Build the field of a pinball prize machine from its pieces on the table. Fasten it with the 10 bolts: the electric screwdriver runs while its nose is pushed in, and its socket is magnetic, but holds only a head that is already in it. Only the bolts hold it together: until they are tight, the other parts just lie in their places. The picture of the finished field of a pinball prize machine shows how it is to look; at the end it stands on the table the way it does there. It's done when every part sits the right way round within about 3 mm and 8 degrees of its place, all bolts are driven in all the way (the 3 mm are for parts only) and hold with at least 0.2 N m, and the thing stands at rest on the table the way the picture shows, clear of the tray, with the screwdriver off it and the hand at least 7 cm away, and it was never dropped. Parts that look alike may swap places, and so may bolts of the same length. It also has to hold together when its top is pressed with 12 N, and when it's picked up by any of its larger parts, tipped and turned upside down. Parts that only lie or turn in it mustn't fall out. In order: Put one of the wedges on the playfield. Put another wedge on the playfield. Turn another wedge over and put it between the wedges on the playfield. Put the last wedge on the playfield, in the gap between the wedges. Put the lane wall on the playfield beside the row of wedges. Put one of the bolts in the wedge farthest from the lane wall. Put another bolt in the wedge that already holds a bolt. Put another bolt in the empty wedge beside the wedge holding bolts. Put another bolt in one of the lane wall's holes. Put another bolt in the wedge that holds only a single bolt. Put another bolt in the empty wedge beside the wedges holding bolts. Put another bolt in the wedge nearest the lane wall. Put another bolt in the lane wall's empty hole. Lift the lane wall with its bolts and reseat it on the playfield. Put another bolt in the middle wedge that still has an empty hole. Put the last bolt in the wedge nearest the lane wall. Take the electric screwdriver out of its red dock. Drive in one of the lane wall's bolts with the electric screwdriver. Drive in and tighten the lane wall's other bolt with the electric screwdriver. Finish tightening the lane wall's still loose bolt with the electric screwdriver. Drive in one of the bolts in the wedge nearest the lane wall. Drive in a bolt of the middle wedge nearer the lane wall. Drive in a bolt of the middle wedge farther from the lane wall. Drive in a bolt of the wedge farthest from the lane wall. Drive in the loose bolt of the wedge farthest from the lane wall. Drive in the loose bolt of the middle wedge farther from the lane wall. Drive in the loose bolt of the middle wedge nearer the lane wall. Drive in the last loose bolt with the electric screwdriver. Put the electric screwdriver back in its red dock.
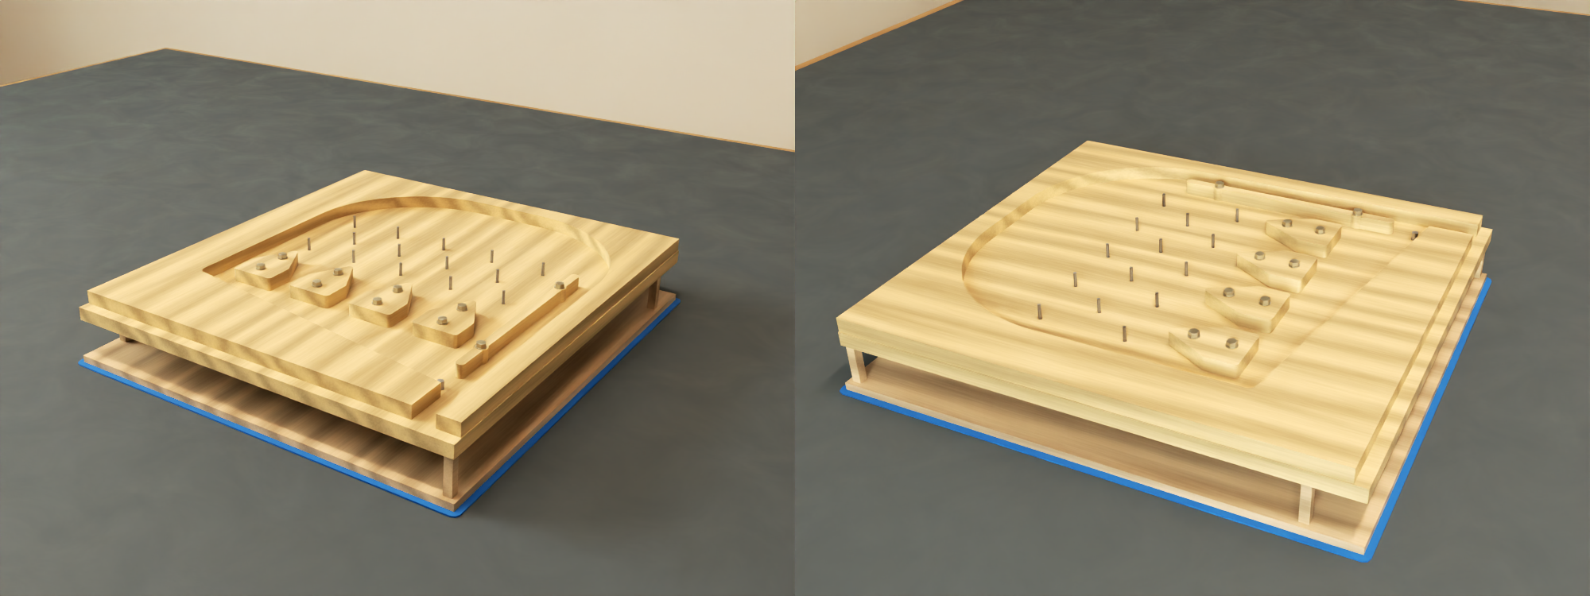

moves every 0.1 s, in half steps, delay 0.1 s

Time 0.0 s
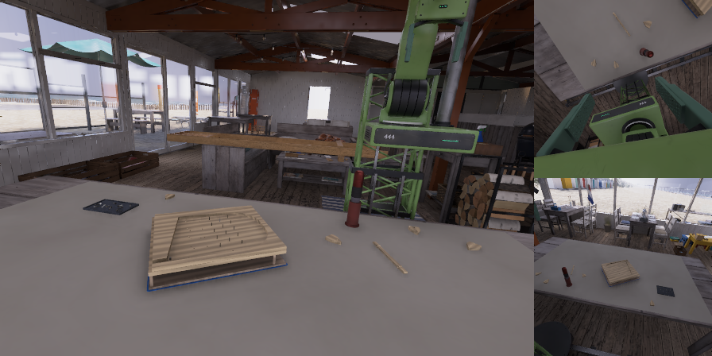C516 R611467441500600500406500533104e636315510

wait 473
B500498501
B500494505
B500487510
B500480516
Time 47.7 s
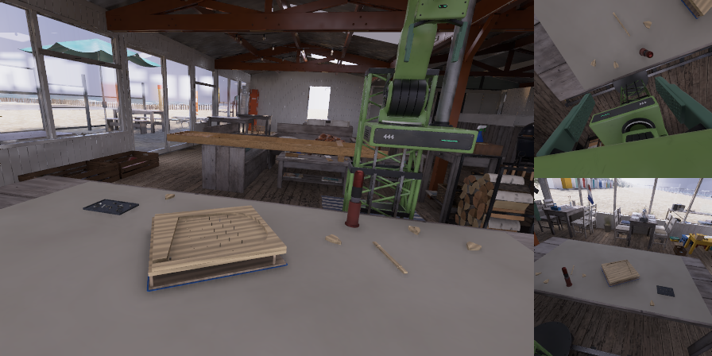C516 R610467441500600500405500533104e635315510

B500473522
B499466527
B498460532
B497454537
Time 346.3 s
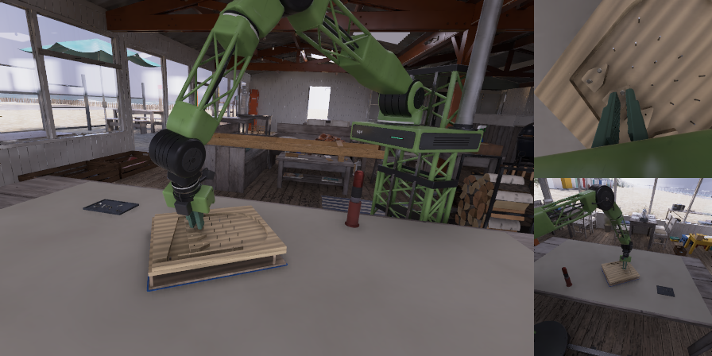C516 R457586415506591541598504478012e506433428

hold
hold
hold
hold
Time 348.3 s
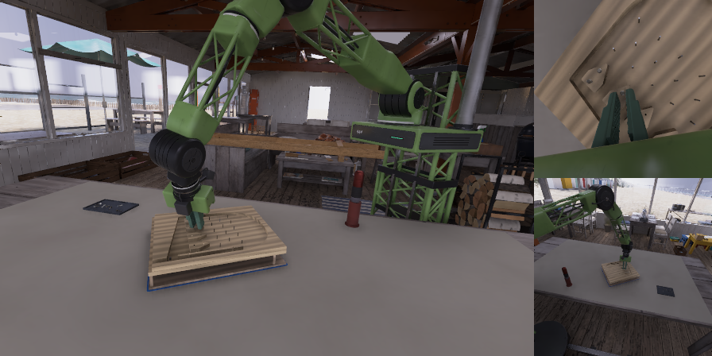C516 R457586415506591541598504478012e506433429

hold
hold
hold
hold
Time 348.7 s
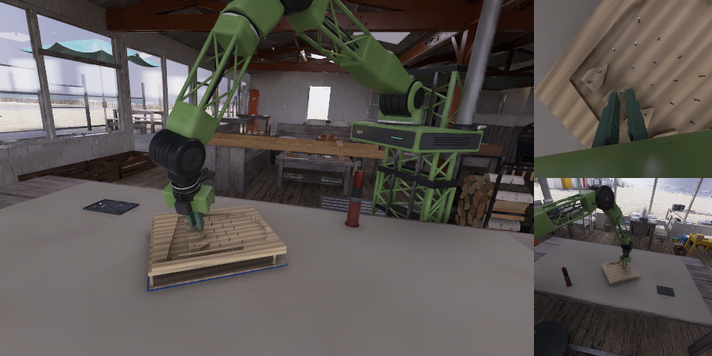C516 R457586415506591541598504478012e506433429

hold
hold
hold
hold
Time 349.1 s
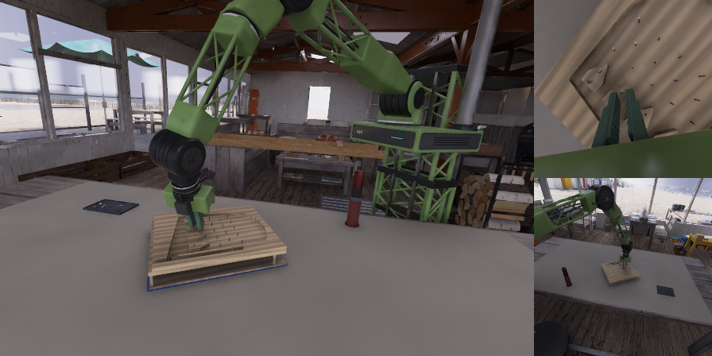C516 R457586415506591541598504478012e506433428

hold
hold
hold
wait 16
R500494500
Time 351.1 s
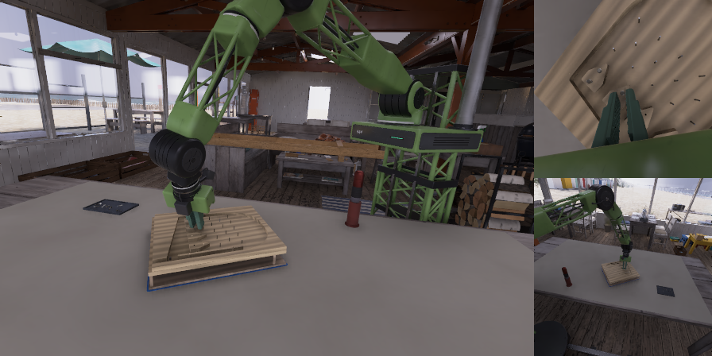C516 R457586415506591541598504478012e506433429

R500484500
R492476505497502501500
R483472511494504501500
R471472519489508502500
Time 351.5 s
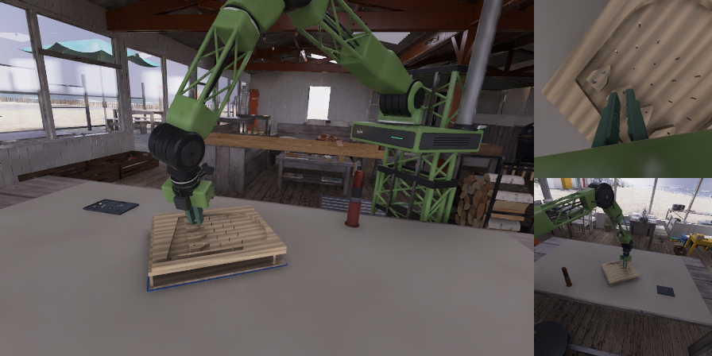C516 R456583415506592540597504477012e506431429

R459474523482512505500
R444482535477516506500
R435494541473518509500
R427500546470518509500
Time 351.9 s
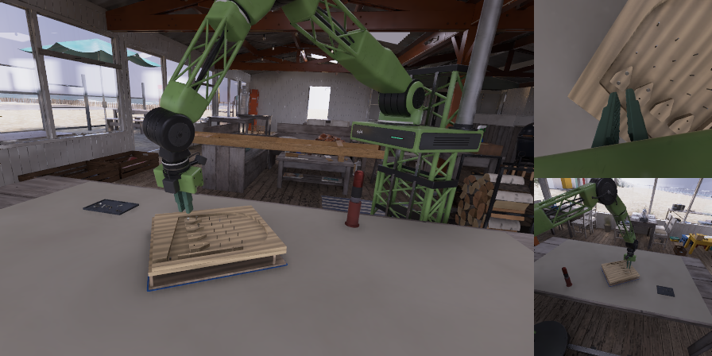C516 R447578421505596526595504467012e502424439

R426502545469520511500
R425504546470520514500
R425506546471520515500
R425504546470520516500
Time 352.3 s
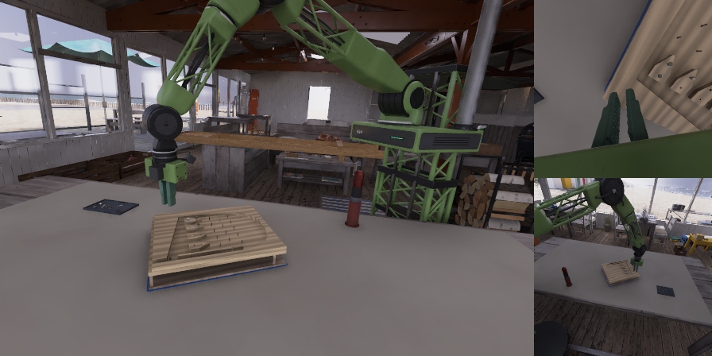C516 R431579431499600505589503454012e494422456

R422506547470520516500
R422506547472520518500
R423508545472520518500
R424508548474516521500
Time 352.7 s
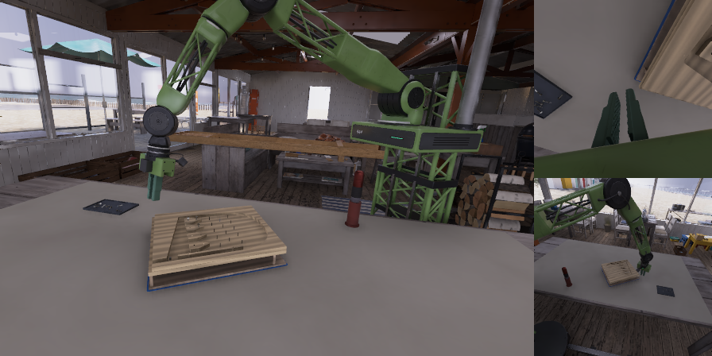C516 R414580441487598485580502441012e487423471

R425510556480506523500
R432514561486500522500
R443520558488496518500
R451526549489494517500
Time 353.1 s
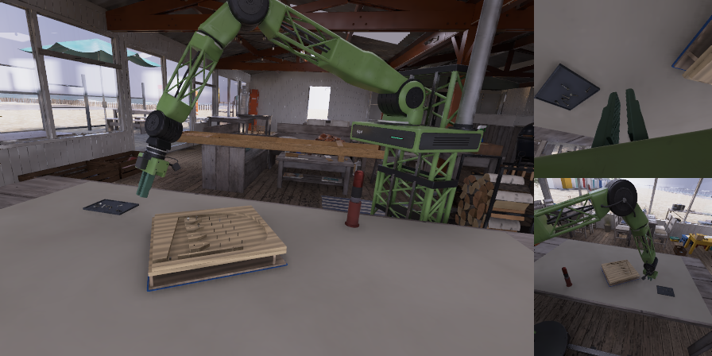C516 R400582453472592474577505437012e481427485

R453524539485492516500
R450520525481492519500
R439516520480492527500
R425510516480496535500
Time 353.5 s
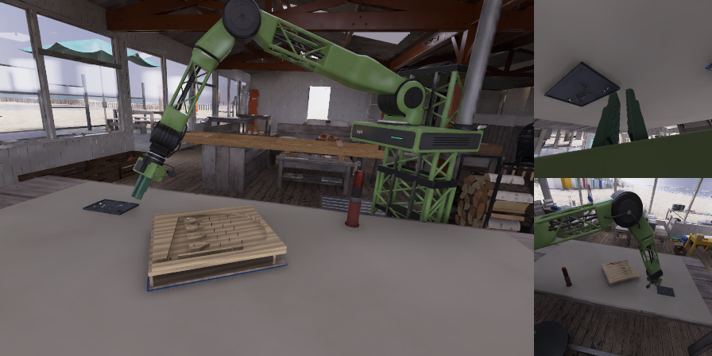C516 R390587461463585462580508440012e476435496

R407504526473516535500
R393500540463542528500
R389496557457560522500
R398492570459566519500
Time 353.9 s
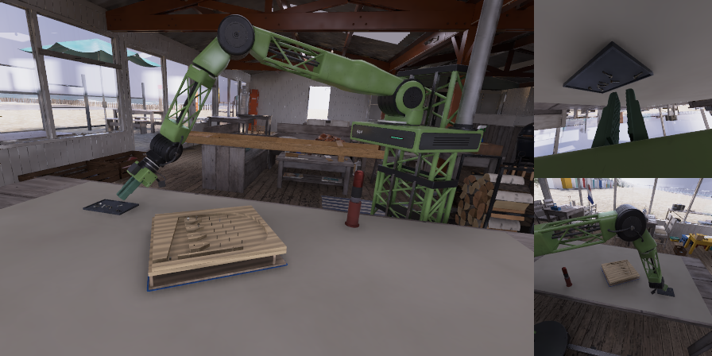C516 R371588467440567455566510426012e471446503

R424498558470550516500
R462502530485524512500
hold
R498496499
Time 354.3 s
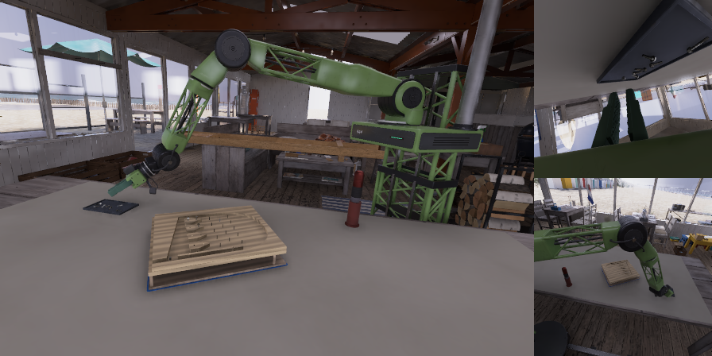C516 R358588477423553464542500409012e468456507

hold
hold
hold
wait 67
R498502499500500500503
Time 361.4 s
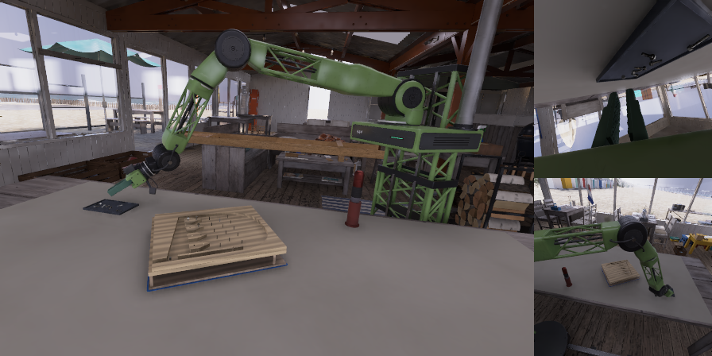C516 R358588477423553464542500409012e468456507

R492506495500500500503
R485510490500498500494
R475514486
R470518483500496500500
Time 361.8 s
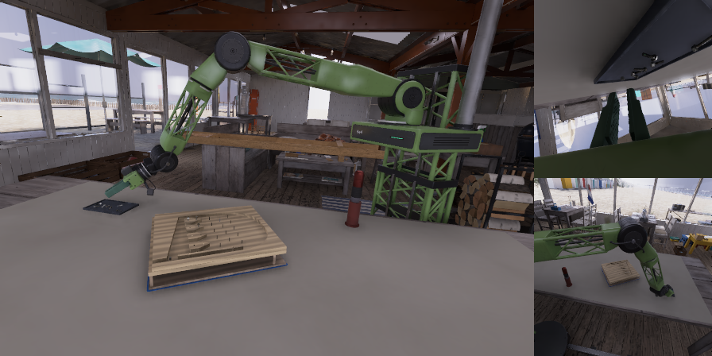C516 R356589475423553464543500410009e468458506

R471520482
R475518486500498500500
R487518491
R495516497
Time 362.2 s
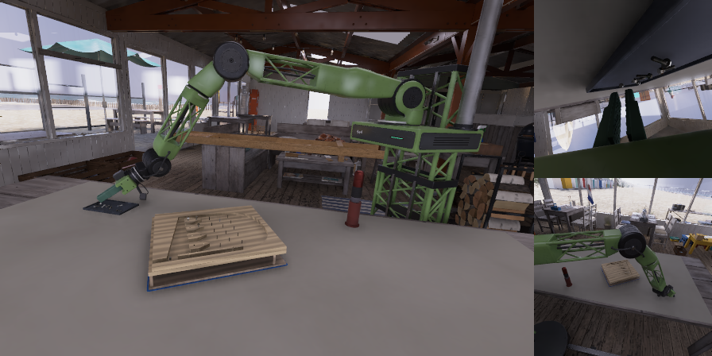C516 R350593472424553462545500410010e467466505

R498512499
R500508500500500500490
R500506500
hold
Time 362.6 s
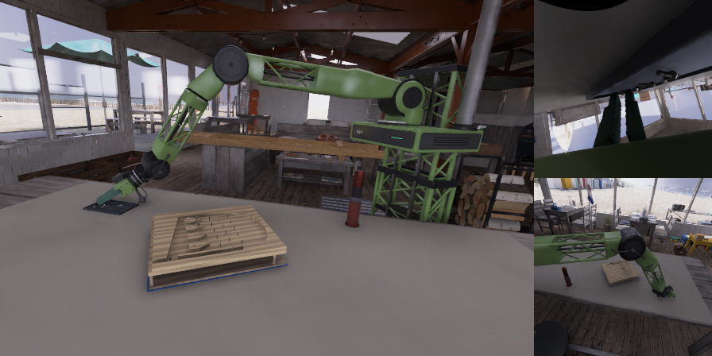C516 R350595472424553462545500410007e467469505

hold
hold
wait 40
R501498498
R501490498
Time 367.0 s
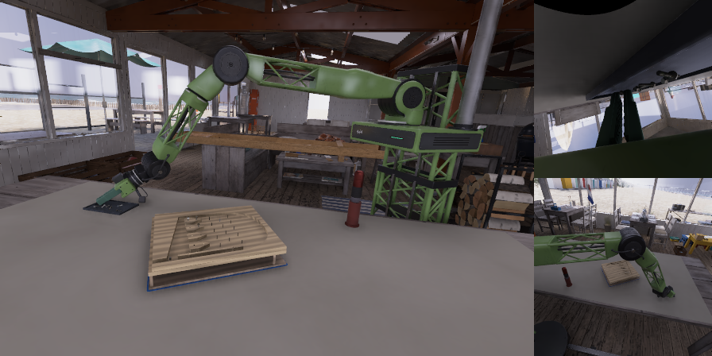C516 R350595472424553462545500410006e467469505

R501480498502498501500
R505468496504496500500
R511460490506492502500
R518454483511488502500
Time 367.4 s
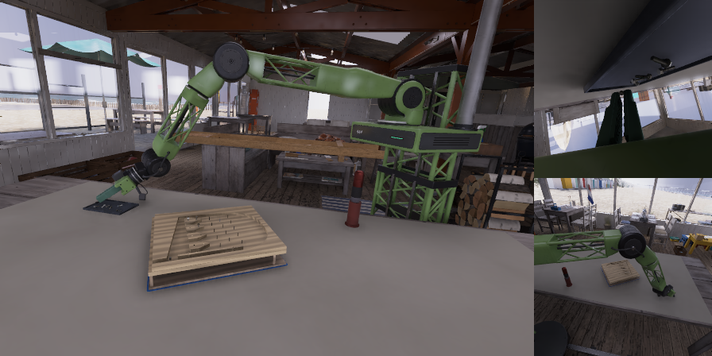C516 R350592471424553462546501411006e467465505

R526460479517482504500
R533466471520478506500
R538474467522476507500
R539478466523474505500
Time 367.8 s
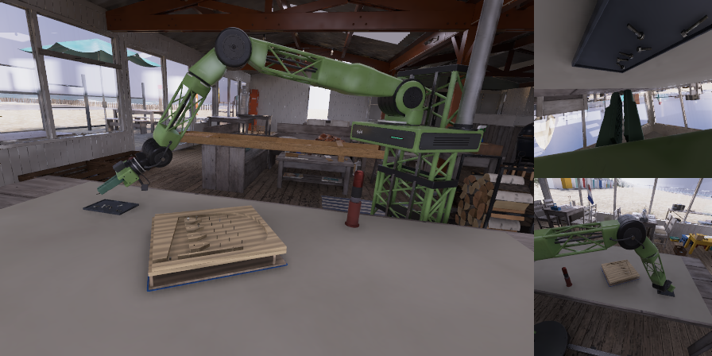C516 R356583467427555459556513418006e469455503

R541484467524472506500
R541486467523472508500
R542488465523472508500
R542490465522472507500
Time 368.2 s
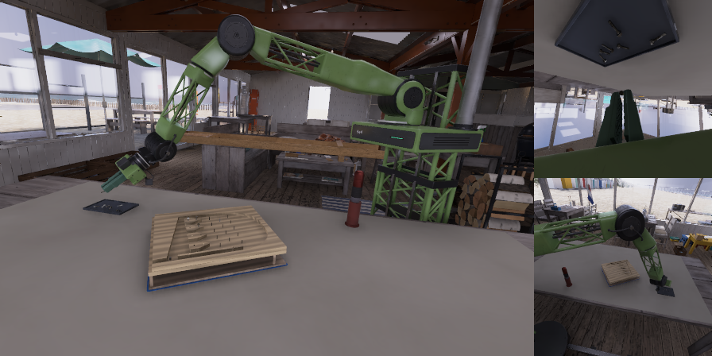C516 R364579460433559455569529434006e472446499

R539490466522470507500
R539490466522470507500
R541492467521470509500
R542492465521472509500
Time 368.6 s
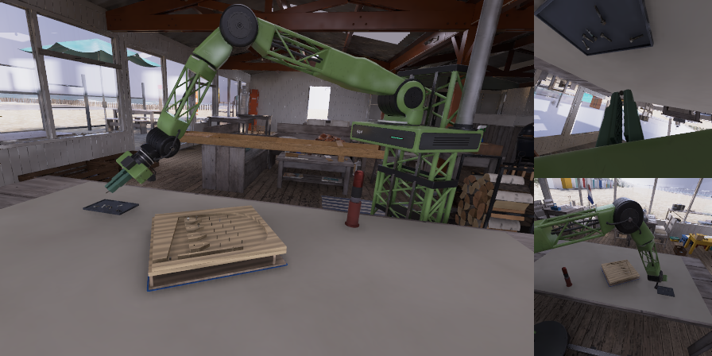C516 R373577452439563452579543456006e474440495

R541492467522472510500
R542494465521470511500
R541496467520470510500
R541496467518470509500
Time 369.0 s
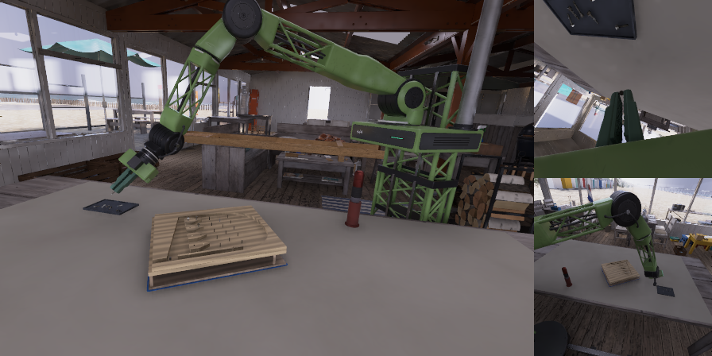C516 R381575445445566449582554481006e476435491

R539492466518470509500
R539494466520470510500
R541498467520470510500
R541498467520470510500
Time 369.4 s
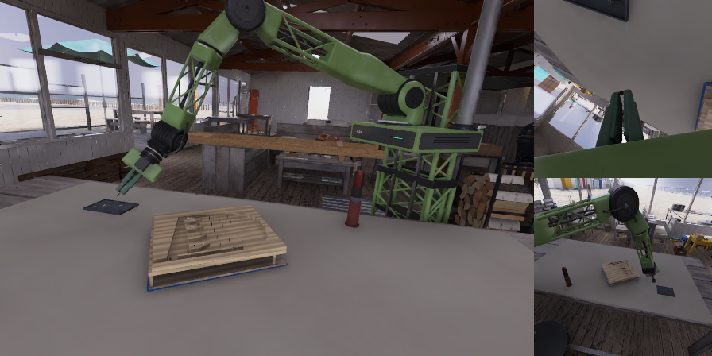C516 R390574438451569447579561507006e479431486

R541496467517470511500
R542496465517468511500
R541496467517468511500
R540498468517470511500
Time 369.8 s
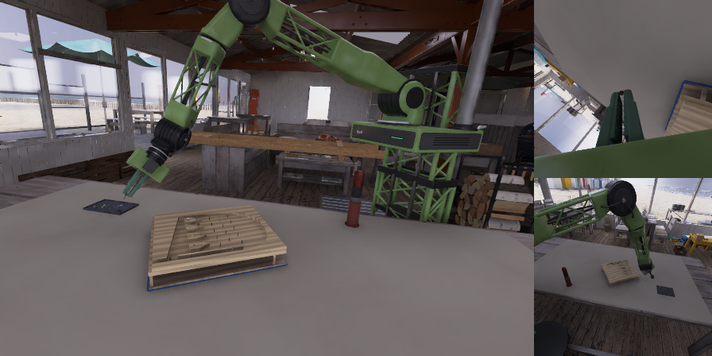C516 R399573430457573446569565533006e482427481

R541498467517470511500
R541498467517468511500
R540498468517468511500
R541498467514468511500
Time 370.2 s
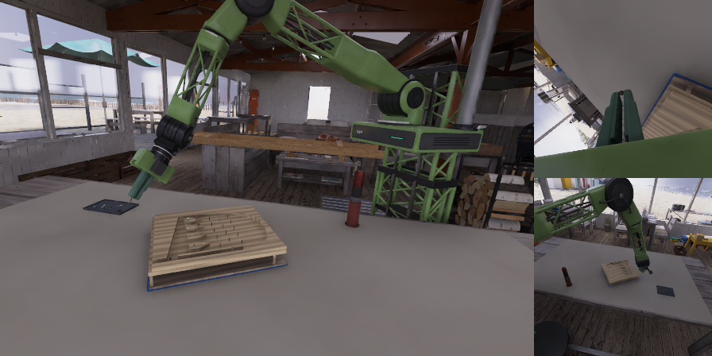C516 R407573423463576447553564555006e485424476

R541500467514468511500
R540500468514468511500
R539500466514468511500
R539500466514468511500
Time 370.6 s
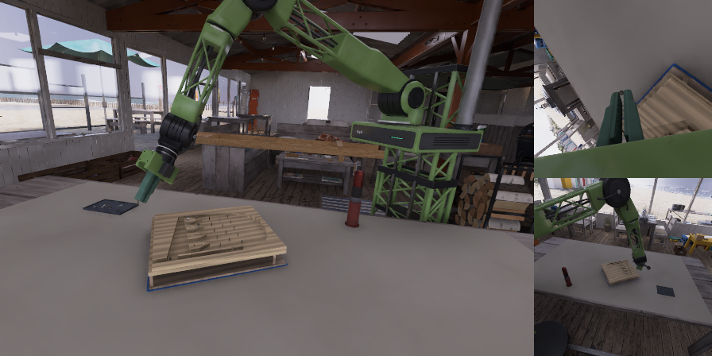C516 R416573416469579447533561572006e488421471

R540502468514468511500
R541502470514468511500
R541502467513466513500
R541500467511466512500
